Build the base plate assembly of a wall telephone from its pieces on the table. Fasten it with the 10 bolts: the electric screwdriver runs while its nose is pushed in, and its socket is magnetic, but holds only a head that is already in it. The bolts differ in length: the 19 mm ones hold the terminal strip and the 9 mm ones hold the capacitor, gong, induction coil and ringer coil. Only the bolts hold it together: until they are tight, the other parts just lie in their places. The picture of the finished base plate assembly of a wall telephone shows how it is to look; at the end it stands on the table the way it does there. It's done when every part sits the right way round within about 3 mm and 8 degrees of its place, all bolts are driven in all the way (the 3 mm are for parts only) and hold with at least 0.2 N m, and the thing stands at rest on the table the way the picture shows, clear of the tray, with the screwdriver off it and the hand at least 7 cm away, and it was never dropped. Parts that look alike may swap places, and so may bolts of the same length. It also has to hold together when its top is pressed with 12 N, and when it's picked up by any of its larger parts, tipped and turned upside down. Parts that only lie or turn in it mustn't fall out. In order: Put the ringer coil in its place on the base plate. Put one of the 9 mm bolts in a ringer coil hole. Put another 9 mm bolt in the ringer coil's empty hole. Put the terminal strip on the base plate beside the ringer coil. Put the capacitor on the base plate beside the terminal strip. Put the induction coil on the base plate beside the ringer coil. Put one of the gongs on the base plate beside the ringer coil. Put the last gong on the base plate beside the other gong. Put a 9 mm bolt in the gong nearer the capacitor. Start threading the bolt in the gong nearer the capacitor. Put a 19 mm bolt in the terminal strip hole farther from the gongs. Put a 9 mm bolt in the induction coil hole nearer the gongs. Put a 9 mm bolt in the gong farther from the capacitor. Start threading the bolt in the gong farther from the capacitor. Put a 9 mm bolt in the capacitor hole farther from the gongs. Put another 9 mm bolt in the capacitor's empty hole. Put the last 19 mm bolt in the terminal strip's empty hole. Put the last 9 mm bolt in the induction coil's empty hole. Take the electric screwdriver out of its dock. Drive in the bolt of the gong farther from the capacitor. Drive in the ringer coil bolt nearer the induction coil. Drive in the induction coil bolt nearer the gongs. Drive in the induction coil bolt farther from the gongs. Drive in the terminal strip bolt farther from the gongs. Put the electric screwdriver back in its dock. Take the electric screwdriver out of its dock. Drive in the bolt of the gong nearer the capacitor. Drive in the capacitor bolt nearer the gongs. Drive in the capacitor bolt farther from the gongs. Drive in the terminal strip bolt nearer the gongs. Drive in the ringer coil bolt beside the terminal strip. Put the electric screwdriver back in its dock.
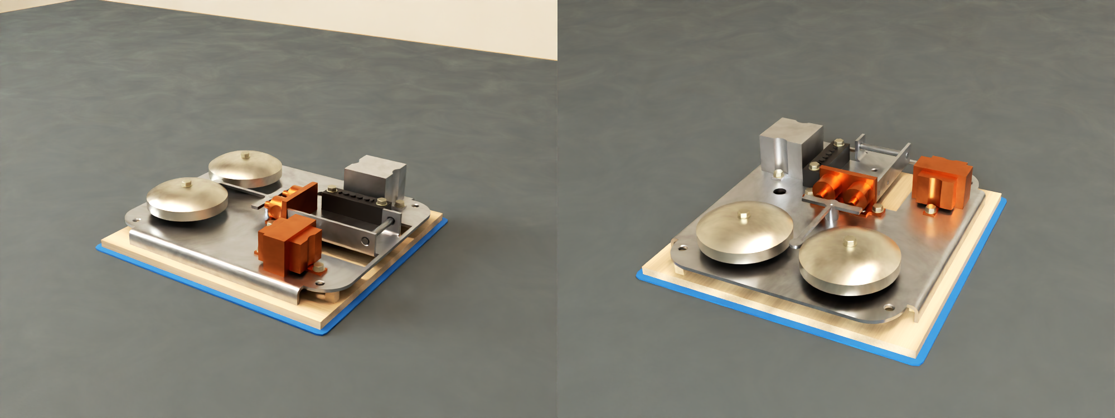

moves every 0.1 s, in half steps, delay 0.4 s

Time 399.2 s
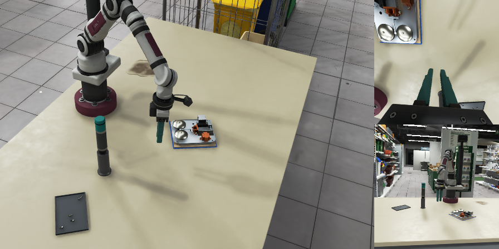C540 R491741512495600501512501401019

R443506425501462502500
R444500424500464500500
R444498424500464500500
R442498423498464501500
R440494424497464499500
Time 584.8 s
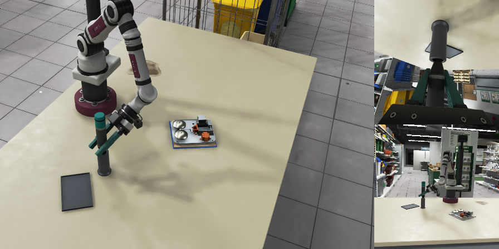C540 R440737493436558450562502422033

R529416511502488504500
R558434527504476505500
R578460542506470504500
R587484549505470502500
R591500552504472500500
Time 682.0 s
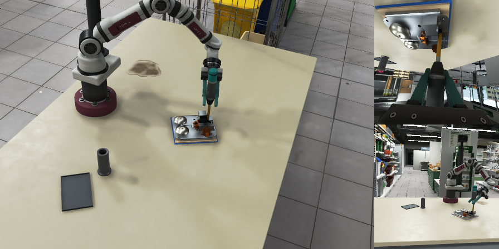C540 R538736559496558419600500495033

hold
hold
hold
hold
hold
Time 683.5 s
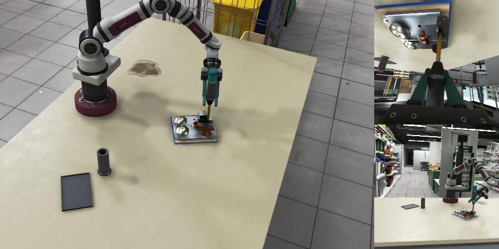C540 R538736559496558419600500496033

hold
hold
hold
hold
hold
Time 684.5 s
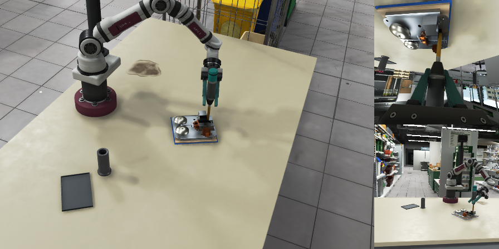C540 R538736559496558419600500495033

hold
hold
hold
hold
hold
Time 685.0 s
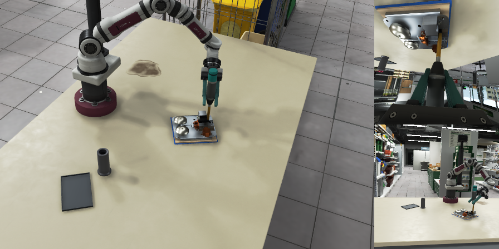C540 R539736559496558419600500496033

hold
hold
hold
hold
hold
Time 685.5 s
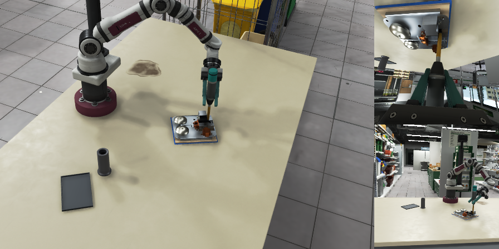C540 R538736559496558419600500496033

hold
hold
hold
hold
hold
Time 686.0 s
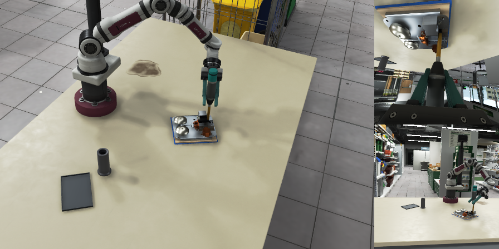C540 R538736559496558419600500496033

hold
hold
hold
hold
hold
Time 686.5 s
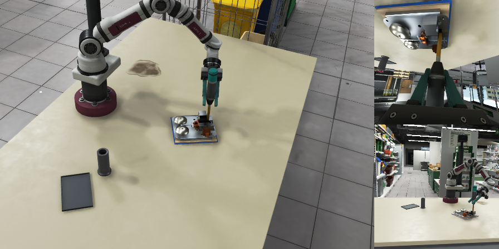C540 R539736559496558419600500496033

hold
hold
hold
hold
hold
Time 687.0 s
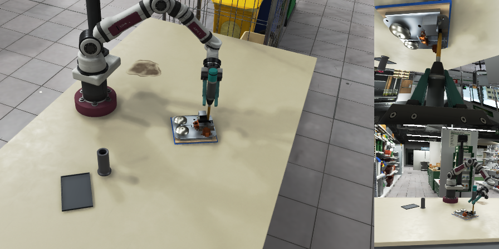C540 R539736559496558419600500496033

hold
hold
hold
hold
hold
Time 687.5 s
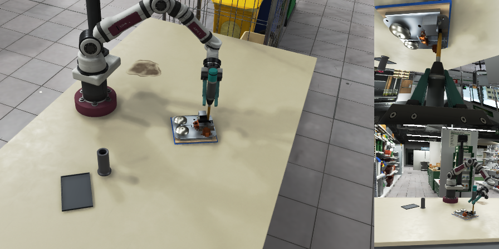C540 R538736559496558419600500496033

hold
hold
hold
hold
hold
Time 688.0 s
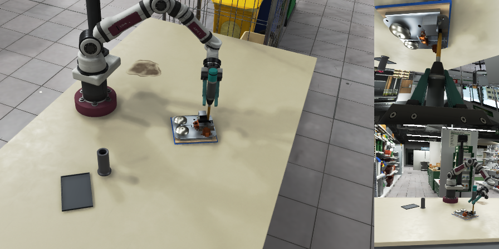C540 R539736559496558419600500496033

hold
hold
hold
hold
hold
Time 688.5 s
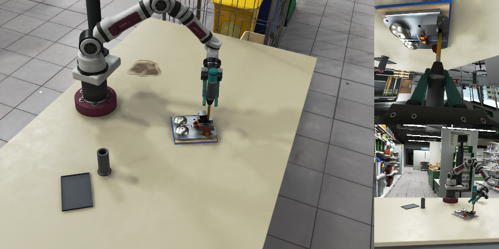C540 R538736559496558419600500496033

hold
hold
hold
hold
hold
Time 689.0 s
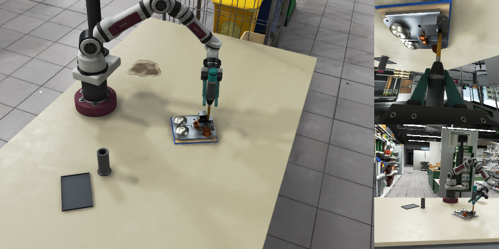C540 R538736559496558419600500495033

hold
hold
hold
hold
hold
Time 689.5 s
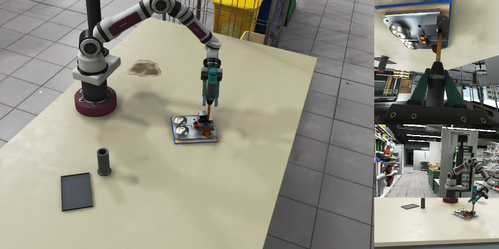C540 R538736559496558419600500496033

hold
hold
hold
hold
hold
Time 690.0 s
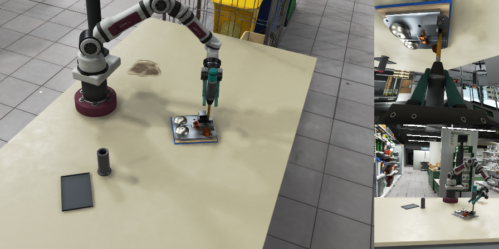C540 R538736559496558419600500496033

hold
hold
hold
hold
hold
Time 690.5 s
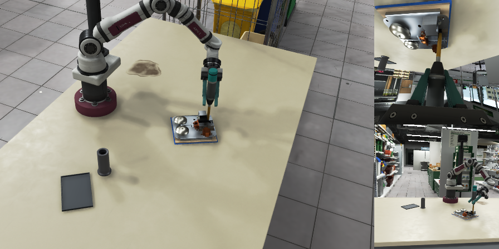C540 R538736559496558419600500496033

hold
hold
hold
hold
R501498502
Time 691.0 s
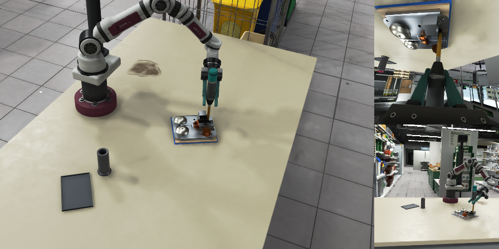C540 R539736559496558419600500496033

hold
R499500503
R499502503
hold
R501504502
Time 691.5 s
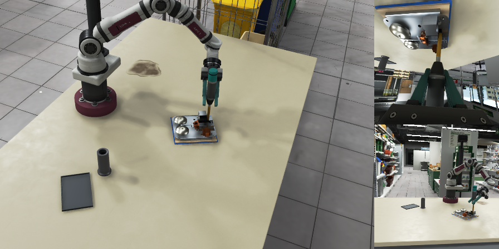C540 R539736559496558419600500495033

hold
R501504502
hold
hold
R500502500502498499500
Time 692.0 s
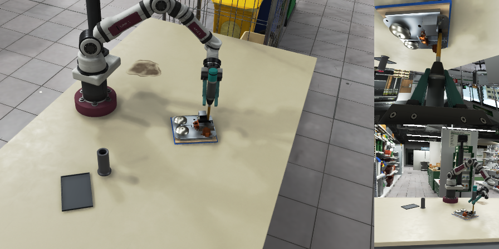C540 R539736560496558418600500495033

R500502500502496499500
R500500500500496500500
R500500500500496500500
R500502500500496500500
hold
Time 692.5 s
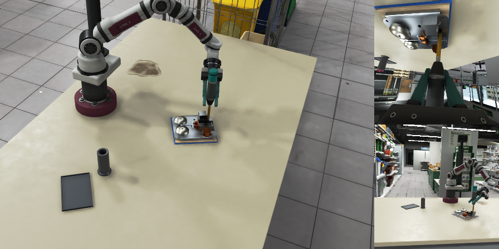C540 R539736560496558418600501496033

hold
hold
hold
hold
hold
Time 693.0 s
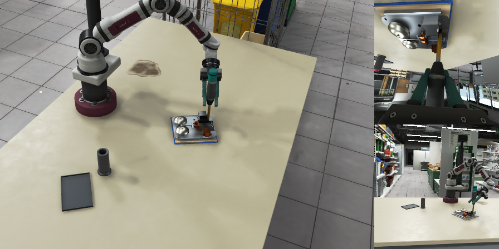C540 R539736560499558418600500500033

hold
hold
hold
hold
hold
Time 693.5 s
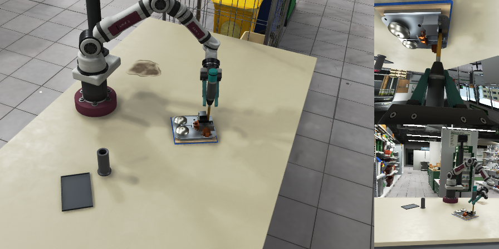C540 R539736560499558418600500499033

hold
hold
hold
hold
hold
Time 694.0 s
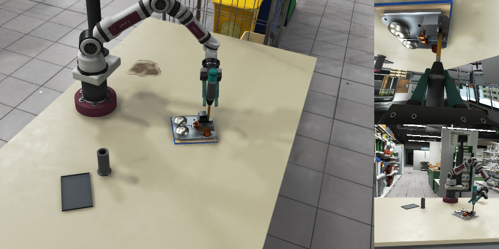C540 R539737560500558418600500499033

hold
hold
hold
hold
hold
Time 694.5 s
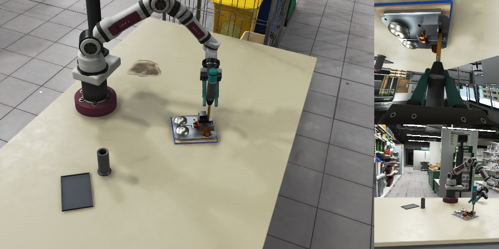C540 R539736560499558418600500499033

hold
hold
hold
hold
hold
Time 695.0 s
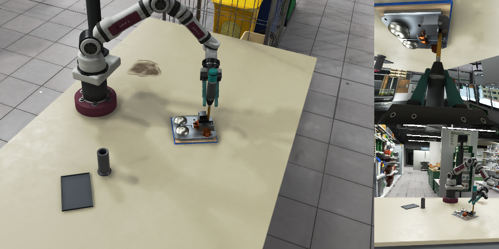C540 R539737560499558418600500499033

hold
hold
hold
hold
hold
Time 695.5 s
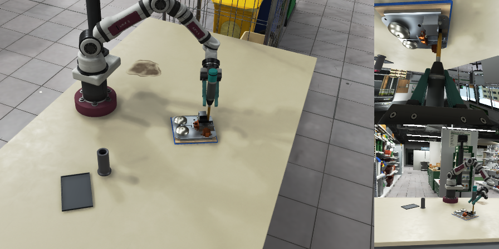C540 R539737560499558418600500499033

hold
hold
hold
hold
hold
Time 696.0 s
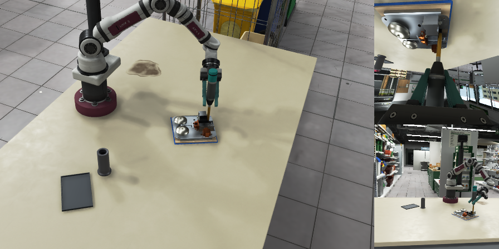C540 R539737560499558418600500499033

hold
hold
hold
hold
hold
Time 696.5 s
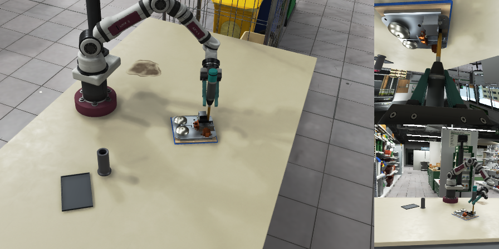C540 R539737560499558418600500499033

hold
hold
hold
hold
hold
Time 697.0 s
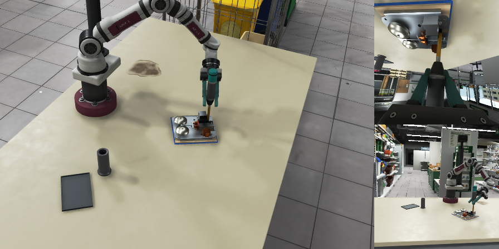C540 R539737560499558418600500499033

hold
hold
hold
hold
hold
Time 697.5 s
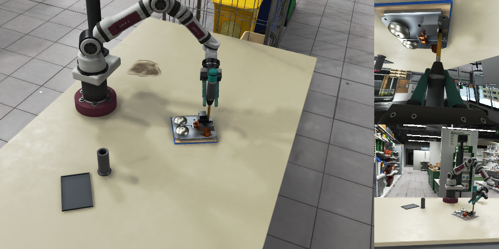C540 R539737560499558418600500499033

hold
hold
hold
hold
hold
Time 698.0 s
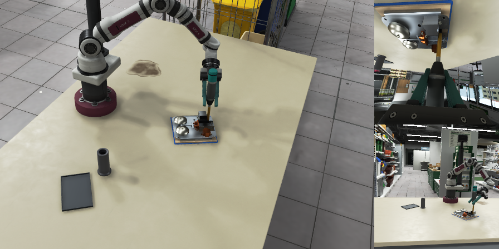C540 R539737560499558418600500499033

hold
hold
hold
hold
hold
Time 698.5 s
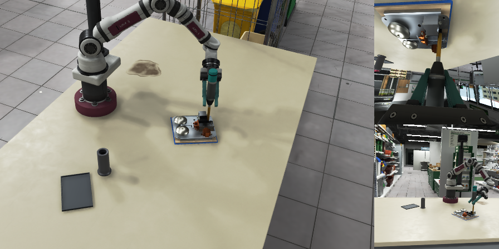C540 R539737560499558418600500499033

hold
hold
hold
hold
hold
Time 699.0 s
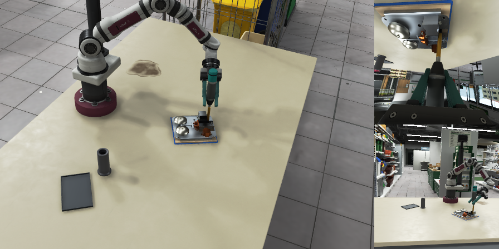C540 R539737560499558418600500499033

hold
hold
hold
hold
hold
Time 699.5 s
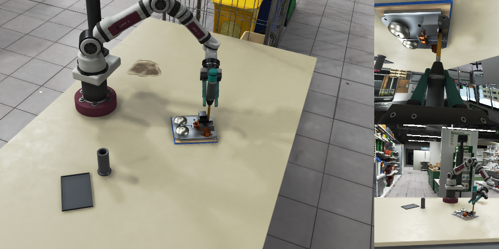C540 R539737560499558418600500499033

hold
hold
hold
hold
hold
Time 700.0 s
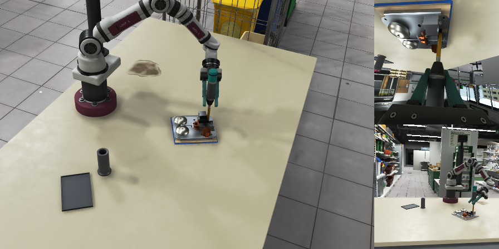C540 R539737560499558418600500499033

hold
hold
hold
hold
hold
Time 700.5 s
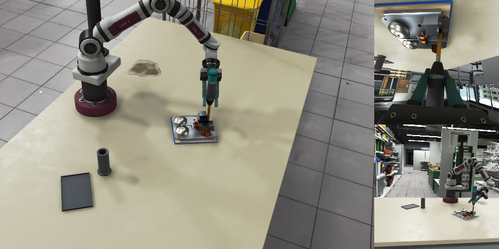C540 R539737560499558418600500499033

hold
hold
hold
hold
hold
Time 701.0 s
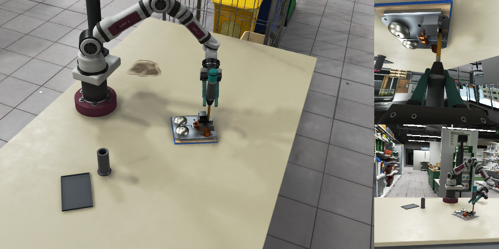C540 R539737560499558418600500499033

hold
hold
hold
hold
hold
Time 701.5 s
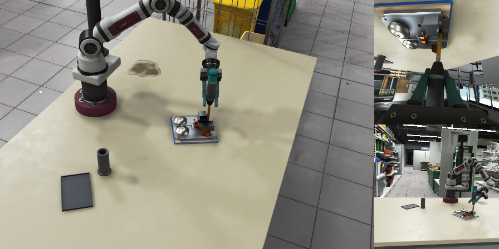C540 R539737560499558418600500499033

hold
hold
hold
hold
hold
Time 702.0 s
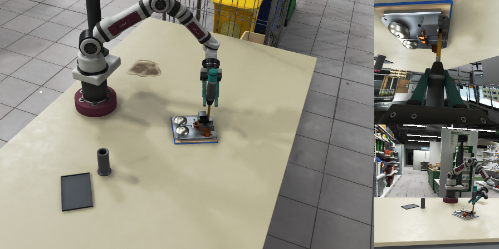C540 R539737560499558418600500499033

hold
hold
hold
hold
hold
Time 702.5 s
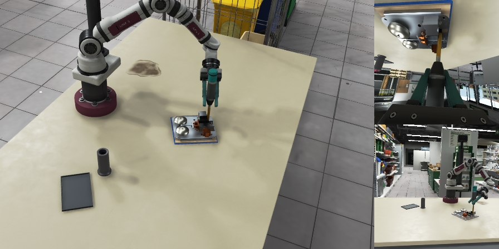C540 R539737560499558418600500499033

hold
hold
hold
hold
hold
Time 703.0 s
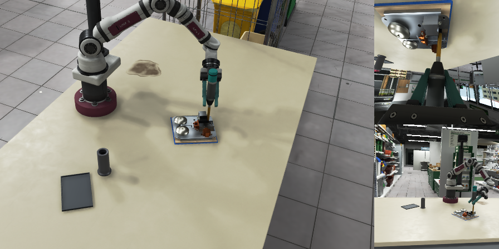C540 R539737560499558418600500499033

hold
hold
hold
hold
hold
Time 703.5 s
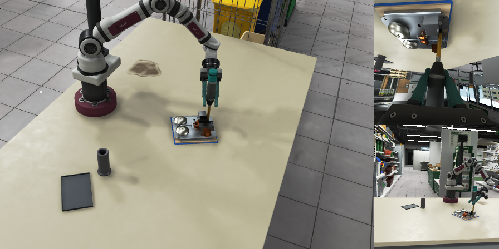C540 R539737560499558418600500499033

hold
hold
hold
hold
hold
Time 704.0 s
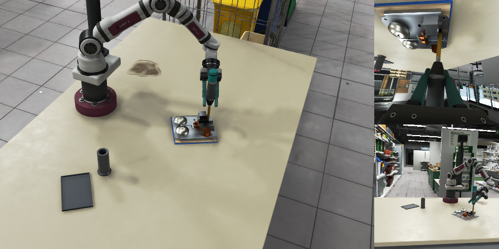C540 R539737560499558418600500499033

hold
hold
hold
hold
hold
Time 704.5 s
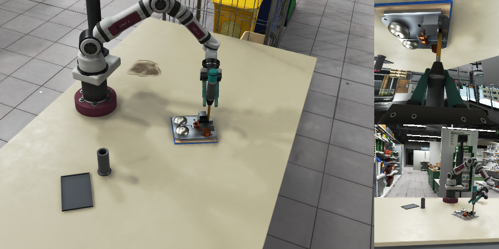C540 R539737560499558418600500499033

hold
hold
hold
hold
hold
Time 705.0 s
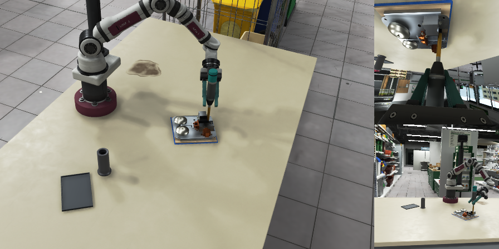C540 R539737560499558418600500499033

hold
hold
hold
R498498501
R498496501
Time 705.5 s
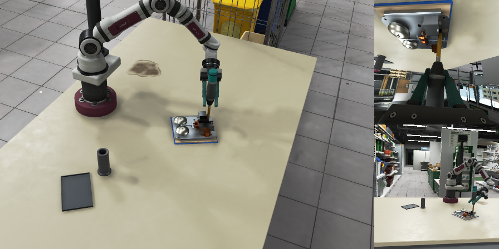C540 R539737560499558418600500499033

hold
R500494500
hold
R500492500
hold
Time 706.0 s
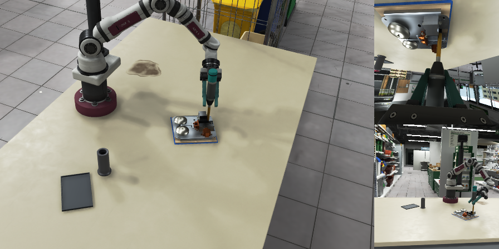C540 R539737560499558418600500499033

R500490500
hold
R500490500
hold
hold
